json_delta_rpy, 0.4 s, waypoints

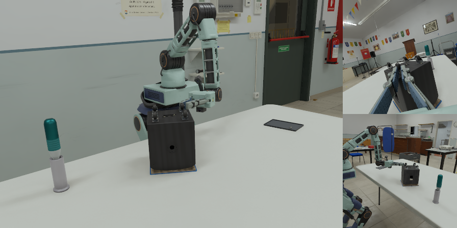R 511 -294 945, 44 -89 8, -90 -44 -1, 10. Base. Camera 1320 -929 1216, -79 55 -28, 59 81 -5

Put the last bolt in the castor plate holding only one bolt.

{"arm": {"position": {"x": 3.1, "y": 23.5, "z": 23.5}, "rotation": {"roll": 2.0, "pitch": 0.9, "yaw": 1.6}}}
